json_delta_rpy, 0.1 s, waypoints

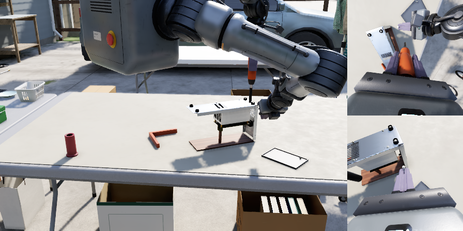R 509 -118 157, 39 66 -64, 86 -51 0, 2. L 447 -96 357, 0 0 -100, -70 -71 0, 35. Base. Camera -522 -924 642, 55 75 -36, 80 -60 -2

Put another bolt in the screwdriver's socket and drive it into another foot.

{"right": {"position": {"x": -38.7, "y": 3.2, "z": 10.1}, "rotation": {"roll": 5.7, "pitch": -3.5, "yaw": 20.1}, "grip": 0.00}, "left": {"position": {"x": -0.4, "y": -0.9, "z": -10.4}, "rotation": {"roll": 0.4, "pitch": 0.4, "yaw": 0.4}, "grip": 0.26}, "base": {"forward": 0.1, "left": -0.2, "turn_left": 0.0}}
